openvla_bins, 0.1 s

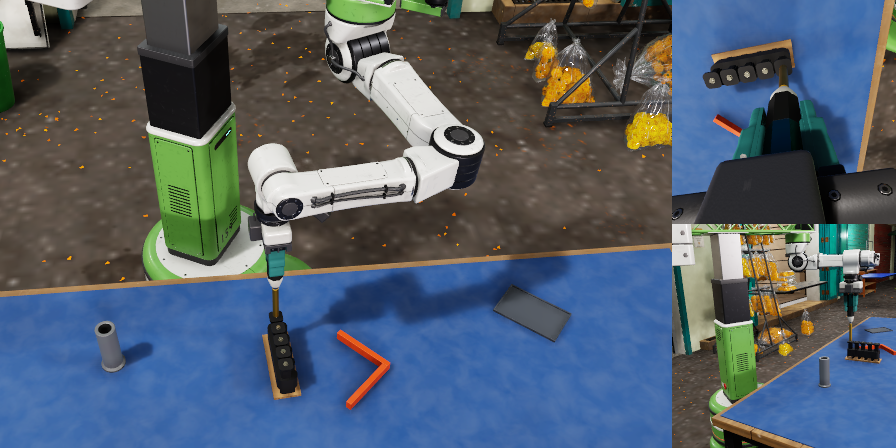R -116 73 1423, -4 73 68, -22 -67 71, 30. Base. Camera 1275, 5 -73 -68

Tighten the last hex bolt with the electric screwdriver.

128 129 129 128 128 128 0 128 128 128
